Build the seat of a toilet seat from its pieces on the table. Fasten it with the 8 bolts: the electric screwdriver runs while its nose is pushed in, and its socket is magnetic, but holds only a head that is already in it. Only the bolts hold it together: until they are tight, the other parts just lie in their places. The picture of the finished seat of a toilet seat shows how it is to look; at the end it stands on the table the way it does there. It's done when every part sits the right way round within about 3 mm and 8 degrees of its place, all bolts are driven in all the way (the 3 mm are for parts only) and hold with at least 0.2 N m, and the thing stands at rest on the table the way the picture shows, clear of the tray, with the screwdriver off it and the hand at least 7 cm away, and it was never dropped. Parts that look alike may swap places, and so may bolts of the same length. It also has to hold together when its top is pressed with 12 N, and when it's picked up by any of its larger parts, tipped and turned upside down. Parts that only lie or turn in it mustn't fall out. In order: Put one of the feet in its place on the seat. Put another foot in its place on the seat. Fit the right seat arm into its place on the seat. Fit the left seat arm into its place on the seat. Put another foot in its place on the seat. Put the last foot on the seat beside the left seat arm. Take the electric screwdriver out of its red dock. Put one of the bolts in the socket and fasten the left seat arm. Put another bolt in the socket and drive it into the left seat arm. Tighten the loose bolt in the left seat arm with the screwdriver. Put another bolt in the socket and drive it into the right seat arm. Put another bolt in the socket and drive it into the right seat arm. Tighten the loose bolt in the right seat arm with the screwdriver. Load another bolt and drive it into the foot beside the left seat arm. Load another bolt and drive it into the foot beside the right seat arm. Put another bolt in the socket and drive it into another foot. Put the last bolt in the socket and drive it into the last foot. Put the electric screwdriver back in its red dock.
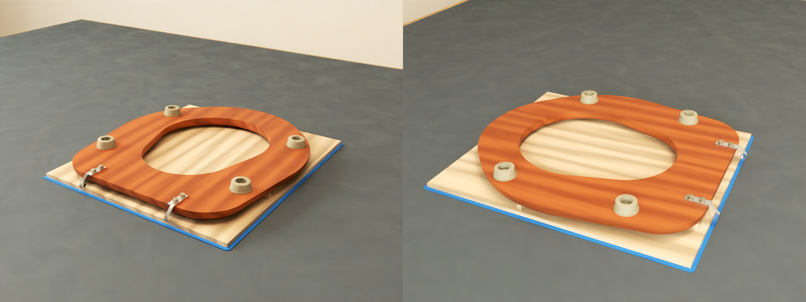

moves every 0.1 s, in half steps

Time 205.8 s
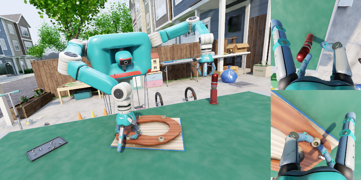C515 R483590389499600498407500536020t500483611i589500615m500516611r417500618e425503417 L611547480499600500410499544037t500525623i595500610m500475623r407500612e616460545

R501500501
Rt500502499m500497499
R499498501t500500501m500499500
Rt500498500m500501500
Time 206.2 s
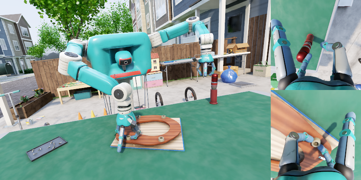C515 R483591389499600498407500536020t500483611i589500615m500516612r417500618e425503417 L611547480499600500410499544037t500525623i595500610m500475623r407500612e616460545

Rt500497500m500503500
Rt500496500m500504500
Lm500499500
hold
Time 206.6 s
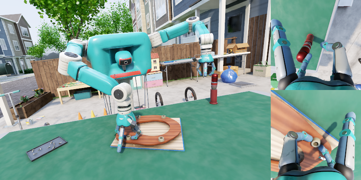C515 R483591389499600498407500536025t500480611i589500615m500518611r417500618e425503417 L611547480499600500410499544037t500525623i595500610m500475623r407500612e616460545

Rm500502500
Rt500493501i502500498m500508500r496500497 L500498500
Rt500492501i505500496m500509500r492500495
Rt500492500i506500495m500506500r490500493
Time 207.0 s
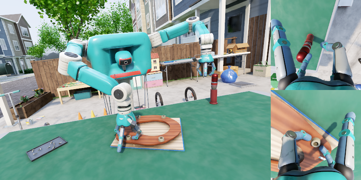C515 R483591389499600498407500536036t500475611i589500615m500524611r414500616e425503417 L611547480499600500410499544037t500525623i595500610m500475623r407500612e616460545

Rm500502500r491500494
R500492500t500495499i505500495m500499500r494500495
R499482501t500501500
R499468501t500503500
